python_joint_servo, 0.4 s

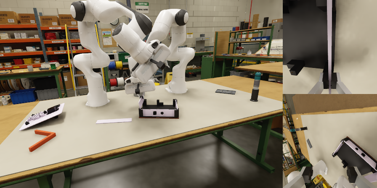R joints -9 10 32 121 55 45 -16, 588 -56 1047, 0 71 -71, 0 -71 -71, 60. L joints 35 22 24 131 -26 36 53, 322 -80 851, 6 12 -99, -45 -88 -13, 3. Camera 1278 -384 1172, -91 29 -29, 32 95 -5
right.servo_j([-0.154, 0.177, 0.562, 2.115, 0.952, 0.794, -0.277])
right.gripper.move(0.060)
left.servo_j([0.619, 0.385, 0.412, 2.282, -0.454, 0.624, 0.926])
left.gripper.move(0.003)

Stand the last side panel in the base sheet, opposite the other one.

left.servo_j([0.540, 0.373, 0.454, 2.337, -0.376, 0.514, 0.831])
left.gripper.move(0.000)
